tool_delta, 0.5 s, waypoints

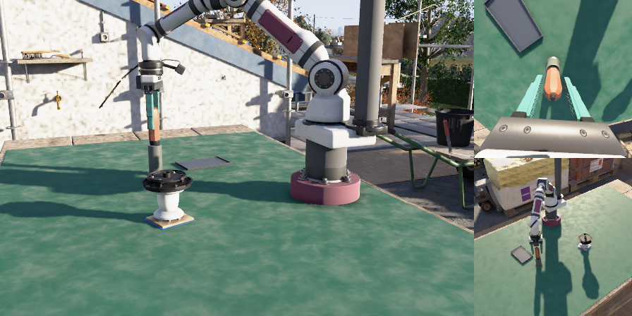R -237 244 1389, -1 100 0, -13 0 -99, 44. Camera 391, 0 24 97, 100 1 0

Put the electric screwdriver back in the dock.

R500499430500500500500
